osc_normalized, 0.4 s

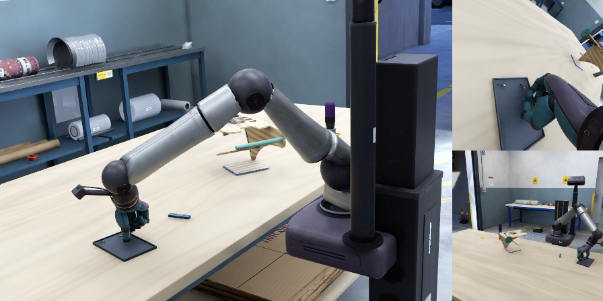R 480 362 8, -1 0 -100, 63 -77 0, 2, tips 18 34 107, 18 60 108, 6 43 74, -10 40 66, -22 39 59. Base. Camera -556 1250 622, 60 -75 -28, -79 -60 -6

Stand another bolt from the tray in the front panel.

[0.005, 0.005, -0.033, -0.010, -0.001, 0.004, 0.95, 0.000, 0.000, 0.000, 0.000, 0.000, 0.000, 0.000, 0.000, 0.000, 0.000, 0.000, 0.000, 0.000, 0.000, 0.000, 0.000, 0.000, 0.000]
